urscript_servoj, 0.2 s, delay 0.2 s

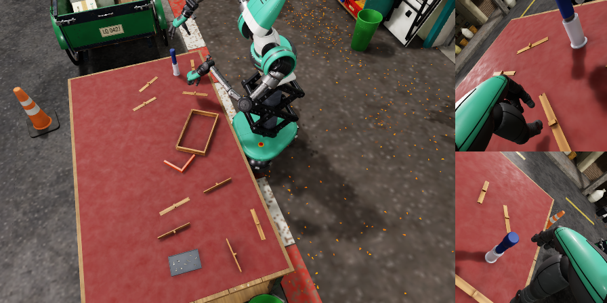R joints 5 110 13 114 93 -56 33, 507 -355 274, 0 0 -100, 100 0 0, 96, tips 15 -12 123, 21 106 124, 4 106 125, -13 107 122, -28 104 102. L joints 50 9 -51 103 18 -84 31, 511 -79 94, 5 -3 -100, -89 46 -6, 13, tips 15 -28 124, 16 -67 125, 6 -44 75, -10 -40 66, -21 -39 59. Torso joints 205. Base. Camera 761 1476 1579, -16 -54 -83, -95 31 -2
servoj([0.0896, 1.9259, 0.2289, 1.9835, 1.6195, -0.9855, 0.5693]) # right
rq_move(0) # right
set_thumb([0.015, -0.012, 0.123]) # right
set_index([0.021, 0.106, 0.124]) # right
set_middle([0.004, 0.106, 0.125]) # right
set_ring([-0.013, 0.107, 0.122]) # right
set_little([-0.028, 0.104, 0.102]) # right
servoj([0.8649, 0.1566, -0.8888, 1.7982, 0.3187, -1.4679, 0.5426]) # left
rq_move(221) # left
set_thumb([0.015, -0.028, 0.124]) # left
set_index([0.016, -0.067, 0.125]) # left
set_middle([0.006, -0.044, 0.075]) # left
set_ring([-0.010, -0.040, 0.066]) # left
set_little([-0.021, -0.039, 0.059]) # left
set_torso([0.205])
set_base([0.000, 0.000, 0.0000])

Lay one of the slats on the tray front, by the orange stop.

servoj([0.8603, 0.1662, -0.9048, 1.7916, 0.3160, -1.4464, 0.5533]) # left
rq_move(228) # left
set_thumb([0.015, -0.031, 0.123]) # left
set_index([0.015, -0.064, 0.124]) # left
set_middle([0.006, -0.044, 0.074]) # left
set_little([-0.021, -0.039, 0.060]) # left
set_base([0.000, 0.000, 0.0001])
